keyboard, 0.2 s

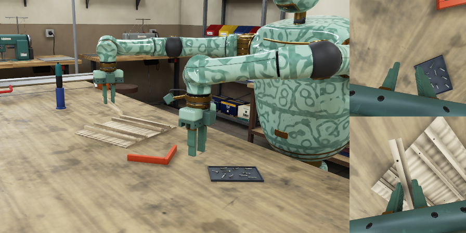R -257 325 1411, 0 100 0, 92 0 39, 19. L 66 343 919, 0 100 0, 60 0 80, 34. Base. Camera 439, 0 26 96, 100 -2 0

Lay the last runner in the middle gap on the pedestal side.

R> d1 f3 w4 q14 x18
